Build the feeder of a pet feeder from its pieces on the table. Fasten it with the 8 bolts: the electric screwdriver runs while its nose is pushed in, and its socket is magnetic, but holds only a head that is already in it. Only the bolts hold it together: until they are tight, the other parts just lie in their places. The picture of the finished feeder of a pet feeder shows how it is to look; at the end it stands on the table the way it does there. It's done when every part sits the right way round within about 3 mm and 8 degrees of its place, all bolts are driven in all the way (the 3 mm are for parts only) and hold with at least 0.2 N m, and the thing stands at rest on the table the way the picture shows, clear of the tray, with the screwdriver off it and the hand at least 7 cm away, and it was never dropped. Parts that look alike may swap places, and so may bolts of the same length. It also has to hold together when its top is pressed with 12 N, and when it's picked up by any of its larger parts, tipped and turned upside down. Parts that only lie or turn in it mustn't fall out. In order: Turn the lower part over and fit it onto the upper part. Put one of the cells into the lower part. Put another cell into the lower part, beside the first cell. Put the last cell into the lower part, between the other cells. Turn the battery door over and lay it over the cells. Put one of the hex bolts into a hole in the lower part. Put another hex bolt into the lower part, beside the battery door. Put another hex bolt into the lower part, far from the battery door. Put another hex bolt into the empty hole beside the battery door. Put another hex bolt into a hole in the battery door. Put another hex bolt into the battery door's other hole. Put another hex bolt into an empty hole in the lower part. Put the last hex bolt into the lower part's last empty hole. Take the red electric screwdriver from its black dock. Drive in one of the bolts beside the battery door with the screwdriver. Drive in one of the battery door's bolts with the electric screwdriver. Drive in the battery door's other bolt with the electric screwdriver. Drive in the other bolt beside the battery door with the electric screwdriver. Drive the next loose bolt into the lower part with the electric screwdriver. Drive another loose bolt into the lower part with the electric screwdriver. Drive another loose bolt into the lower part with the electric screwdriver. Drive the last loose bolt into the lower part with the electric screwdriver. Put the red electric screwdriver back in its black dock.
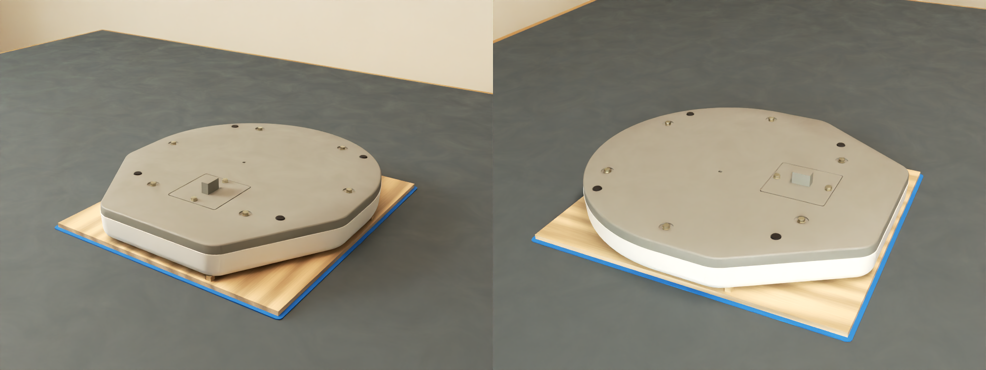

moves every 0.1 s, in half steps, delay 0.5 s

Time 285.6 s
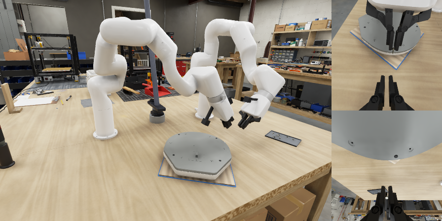C520 R571586433546586521458500591006e457487442 L596590440439574471450493587008e579476520

R396518486490498524500 L523504503523472494500
R397520485490500524500 L523506503522472493500
R397520485491500522500 L526506502523470492500
R397518485491500522500 L525506504520470492500
R405516484491500522500 L526506502520470492500
